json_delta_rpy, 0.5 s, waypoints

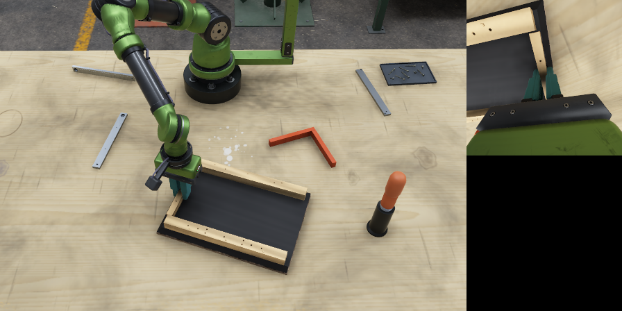R 417 -65 37, 0 0 -100, -34 -94 0, 13. Camera 1101 52 983, -64 1 -77, 1 100 0

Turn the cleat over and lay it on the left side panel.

{"arm": {"position": {"x": 0.9, "y": -4.2, "z": -3.5}, "rotation": {"roll": -0.2, "pitch": -0.2, "yaw": 0.0}, "grip": 0.00}}
